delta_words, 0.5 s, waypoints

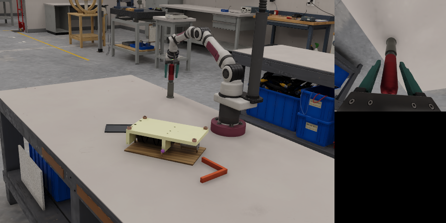R 43 564 2344, -3 94 34, -100 0 -10, 54. Camera 699, 1 32 95, 100 -4 0

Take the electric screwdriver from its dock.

R up 4 close 54
